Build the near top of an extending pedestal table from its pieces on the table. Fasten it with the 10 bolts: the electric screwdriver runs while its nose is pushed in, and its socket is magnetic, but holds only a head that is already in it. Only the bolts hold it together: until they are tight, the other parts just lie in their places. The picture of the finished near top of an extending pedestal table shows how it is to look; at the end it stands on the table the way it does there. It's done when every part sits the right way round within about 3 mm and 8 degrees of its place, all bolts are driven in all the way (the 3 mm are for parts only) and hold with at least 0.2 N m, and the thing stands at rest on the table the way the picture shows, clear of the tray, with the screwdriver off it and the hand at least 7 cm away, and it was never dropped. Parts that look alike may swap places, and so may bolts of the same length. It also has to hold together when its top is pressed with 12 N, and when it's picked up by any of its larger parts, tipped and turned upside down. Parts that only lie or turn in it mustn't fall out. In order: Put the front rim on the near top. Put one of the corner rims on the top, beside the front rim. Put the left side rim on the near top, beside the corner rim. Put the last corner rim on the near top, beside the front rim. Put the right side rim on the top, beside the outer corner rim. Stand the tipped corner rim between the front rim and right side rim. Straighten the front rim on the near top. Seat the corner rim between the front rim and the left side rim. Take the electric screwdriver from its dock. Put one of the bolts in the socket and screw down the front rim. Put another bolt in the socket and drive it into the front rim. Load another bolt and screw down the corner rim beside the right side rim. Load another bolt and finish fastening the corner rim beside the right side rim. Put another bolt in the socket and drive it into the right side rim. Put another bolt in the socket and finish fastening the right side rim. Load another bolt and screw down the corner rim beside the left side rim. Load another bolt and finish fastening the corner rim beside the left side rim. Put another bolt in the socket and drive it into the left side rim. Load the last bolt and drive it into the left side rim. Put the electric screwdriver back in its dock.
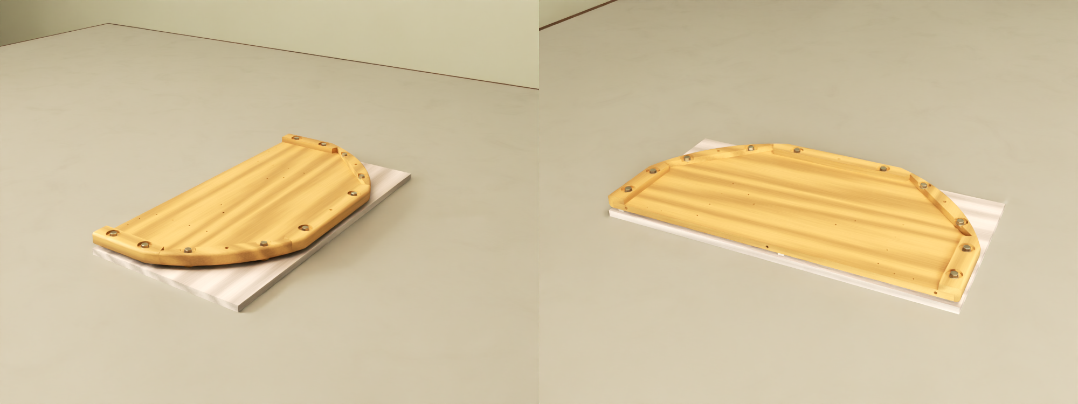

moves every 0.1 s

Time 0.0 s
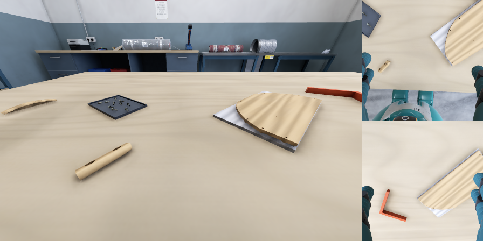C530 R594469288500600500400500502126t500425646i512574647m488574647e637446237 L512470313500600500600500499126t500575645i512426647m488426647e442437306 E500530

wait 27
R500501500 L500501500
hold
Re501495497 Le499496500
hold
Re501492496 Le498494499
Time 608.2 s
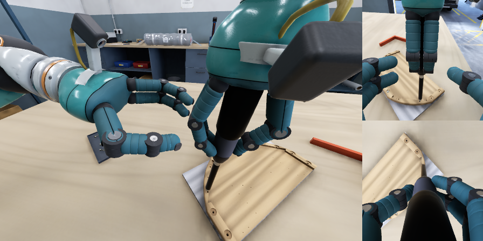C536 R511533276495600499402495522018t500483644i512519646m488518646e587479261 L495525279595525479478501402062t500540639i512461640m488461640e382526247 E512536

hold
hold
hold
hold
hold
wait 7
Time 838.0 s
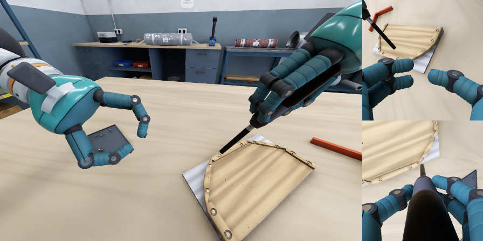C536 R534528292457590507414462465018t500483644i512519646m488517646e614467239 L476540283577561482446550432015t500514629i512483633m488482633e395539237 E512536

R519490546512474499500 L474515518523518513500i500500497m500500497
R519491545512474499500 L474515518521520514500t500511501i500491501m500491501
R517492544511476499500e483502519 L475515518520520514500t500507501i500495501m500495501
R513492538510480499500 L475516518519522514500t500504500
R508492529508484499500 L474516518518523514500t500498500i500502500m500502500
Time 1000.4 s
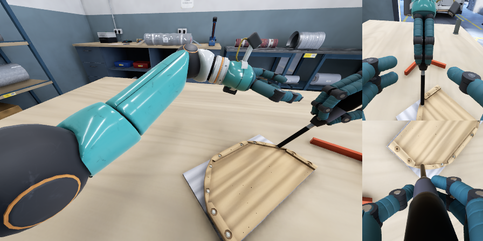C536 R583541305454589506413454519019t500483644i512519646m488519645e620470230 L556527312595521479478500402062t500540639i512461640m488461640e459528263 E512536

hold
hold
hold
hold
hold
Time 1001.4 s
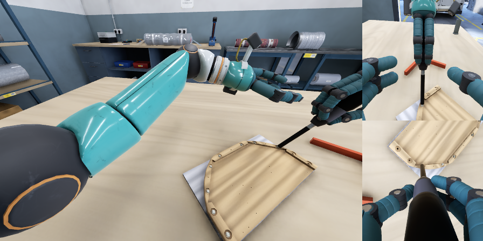C536 R583541305455589506413455519019t500483644i512519646m488519645e619470230 L556527312595521479478500402062t500540639i512461640m488461640e459528263 E512536

hold
hold
hold
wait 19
R499494500 L495501503497499502500
R499488501 L488502506493498505500
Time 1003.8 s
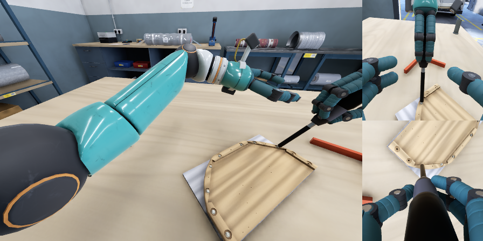C536 R583540305455589506413455519019t500483644i512519646m488519645e619470230 L555528312595522479479497402062t500540639i512461640m488461640e459528263 E512536

R493483504503495500500 L477502510487496511500
R484480508506487500500e496492508 L466504514481493516500
R473481513510478499500 L458506517477490519500
R465483517514471498500 L454508518475488520500
R461483518516468498500 L455507520475486521500
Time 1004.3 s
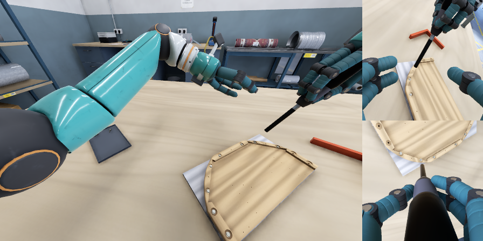C536 R570529312455589505413457478019t500483644i512519646m488519645e616467236 L533531321587545482505455411062t500540639i512461640m488461640e448527269 E512536

R461485517517468498500e484499522 L456507522476484521500
R461486517516469499500 L454508522477482521500
R461486517515470499500 L451510522478481520500t500499499i500501499m500501499
R465488515514474499500 L450510520479479520500t500497500i500502500m500503500
R472490511511479499500 L451510515480477520500t500493499i500505499m500505499
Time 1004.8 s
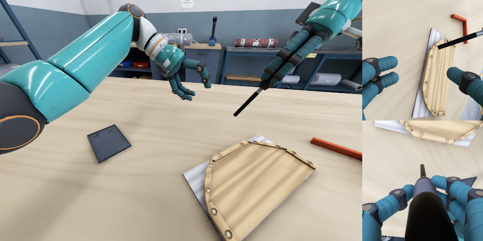C536 R549522321454589505439473425019t500483644i512519646m488519645e606468248 L506537333570570487555435447059t500539638i512462640m488462640e437521277 E512536

R482493507508485499500e488497511 L453511510482476519500t500486497i500511498m500511498
R489496505505491500500 L452513507483476519500t500481494i500515497m500514497
R495497503502496500500 L452514503485475518500t500481493i500515496m500515496e474498501
L452515500487474517500t500486493i500512496m500512496e463498499
R500499500 L452515496489474517500t500495497i500505497m500506497e458496497
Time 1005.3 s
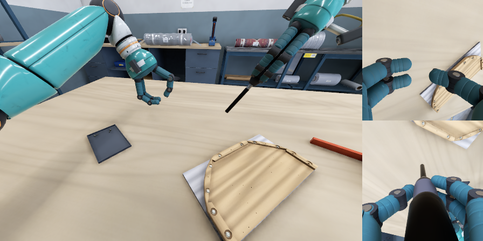C536 R545521323455589504449478417019t500483644i512519646m488519645e602468252 L479545336547588493588453500018t500515630i512480635m488480635e423520278 E512536

L454516493490474516500t500520503i500498495m500498495e464498494
L455518492491473515500t500513500
L455519492492472515500t500505499i500497497m500497497
L453518492494471515500i500499499m500499499
L452518492496472514500t500492499i500503500m500503500
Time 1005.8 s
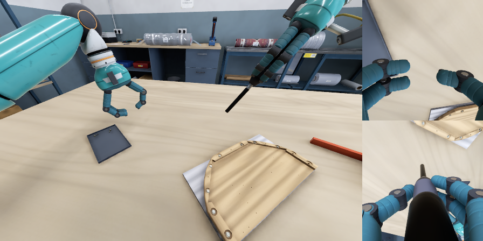C536 R545521323454589505449478417019t500483644i512519646m488519645e602468252 L452555332522597499583481553030t500524630i512478631m488478631e408522271 E512536

L452518493498472514500t500492500i500505500m500505500
L455517494499472513500t500495500i500505500m500505500
L465518495499478510500t500497500i500505500m500505500
L478521495500485507500t500498500i500505500m500505500e502513486
L488519497500492504500m500504500
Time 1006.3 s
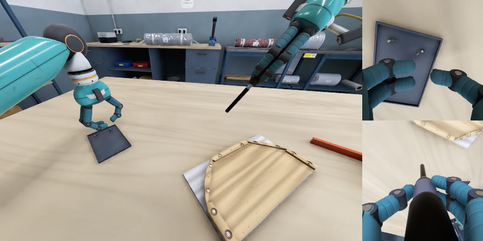C536 R545521323454589505449478417019t500483644i512519646m488519645e602468252 L434564330504600503558495581017t500518630i512484631m488484631e402528263 E512536

L496514499500497502500t500497500i500503500
L499507500t500500499i500501499m500501499
Rm500479491 Lt500495497i500505498m500505498
Lt500492495i500508496m500508496
Lt500491495i500508496m500508496
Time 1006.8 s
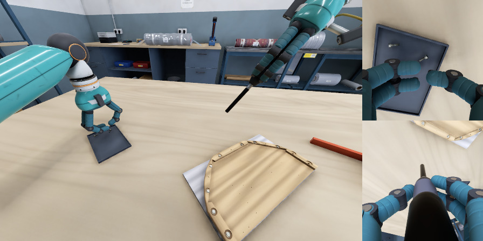C536 R545521323455589505449478417019t500483644i512519646m488519645e602468252 L432568329502600503556496583006t500513627i512490629m488490629e402529261 E512536

Lt500501502i500497502m500497502
hold
Li500494503m500494503
hold
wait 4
L500501500
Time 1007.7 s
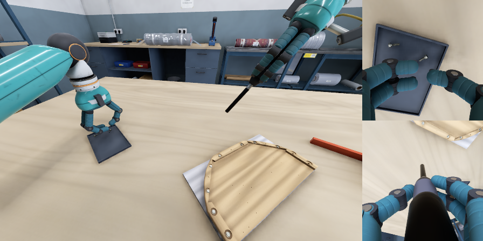C536 R545521323454589505449478417019t500483644i512519646m488519645e602468252 L432568329502600503556496583010t500514629i512487630m488487631e402529261 E512536

L499505500
L499510500
L499512500
L500511500
L500509500
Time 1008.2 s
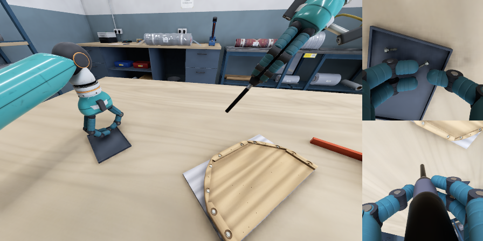C536 R545521323455589505449478417019t500483644i512519646m488519645e602468252 L432573329502600503556496583010t500514629i512487630m488487631e403530260 E512536

L500508499
L500505499
hold
hold
Li500499501m500499501
Lt500501500
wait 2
Li500499502m500499502
Lt500497500i500502501m500502501
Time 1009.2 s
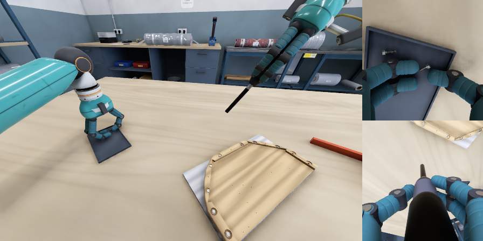C536 R545521323454589504449478417019t500483644i512519646m488519645e602468252 L432575329502600503556496583010t500514629i512487630m488487630e403531260 E512536

Lt500495501i500504501m500504501
Lt500495500i500504500m500504500
Lt500496500i500504500m500504500
L500499500t500496500i500504501m500504501
Rt500529485 Li500504501m500504501
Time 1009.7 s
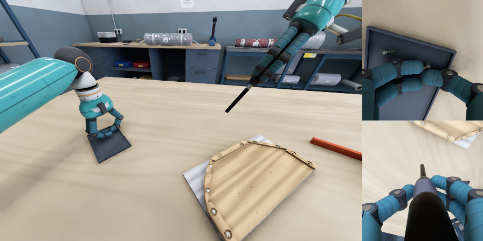C536 R545521323454589505449478417019t500483644i512519646m488519645e602468252 L432575329502600503556496582000t500508629i512492630m488492630e403531260 E512536

L500502501t500500499i500501500m500501500
Lt500497498i500503498m500503498
Lt500494496i500505497m500505497
Lt500493496
Lt500496498i500503499m500503499
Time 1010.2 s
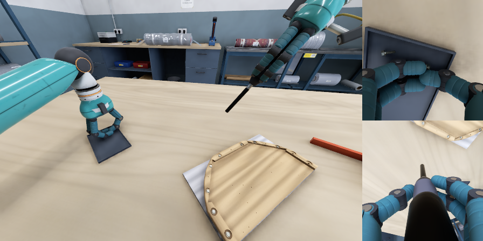C536 R545521323455589505449478417019t500483645i512519646m488519645e602468252 L432575329502600503556496583000t500505628i512496629m488497629e403531260 E512536

Lt500499499i500501500m500500501
hold
hold
hold
hold
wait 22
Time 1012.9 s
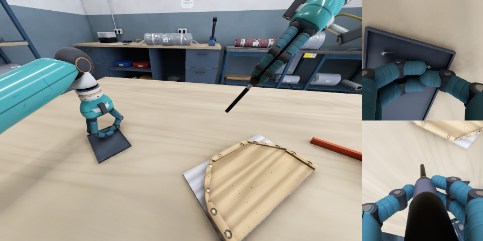C536 R545521323454589505449478417019t500483645i512519646m488519645e602468252 L432575329502600503556496583000t500505628i512496629m488496629e403531260 E512536

R498502500 L500497500
R495506500 L501490500
R494509500 L504481502500502499500
R495509500 L509474503500505497500
R497507500 L520475506500511493500
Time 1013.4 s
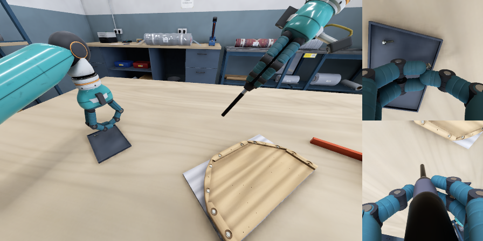C536 R543525323455589504449478417019t500483645i512519646m488519645e601470253 L435566330506600503561494579000t500505628i512496629m488496630e403529262 E512536

R499503500501500500500 L534483511499520487500
L544489515500526483500
L548489516503527482500
L548488516505526482500
L547488515506526481500
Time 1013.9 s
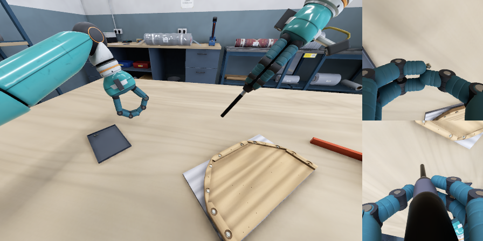C536 R543525323455589505449479417019t500483645i512519646m488519645e602470252 L458560337534594497584471546000t500505628i512496629m488496630e413524272 E512536

L546489512508525480500
L546493507510524480500
L545496501512523480500
L543497496513522479500
L543498491515521479500
